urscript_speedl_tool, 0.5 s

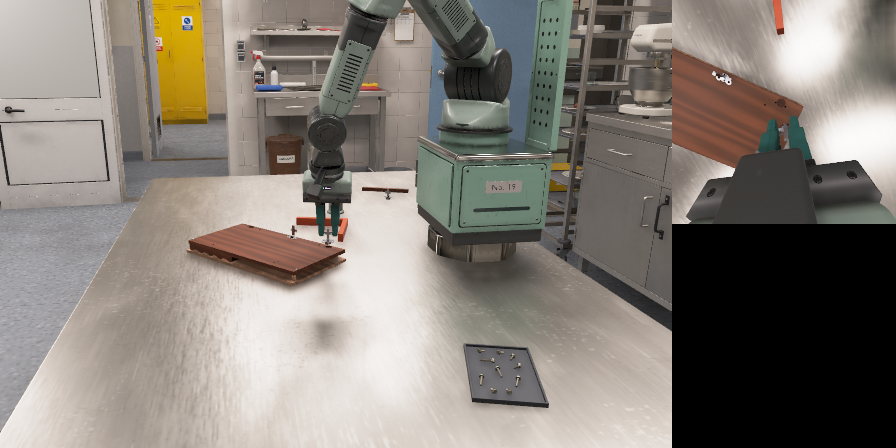R -14 364 1172, 1 97 26, 100 0 -6, 17. Camera 443, 0 29 96, 100 0 0

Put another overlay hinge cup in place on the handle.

speedl(in_tool([0.043, 0.000, 0.012, -0.19, 0.09, 0.66]), a=5)
rq_move(225)
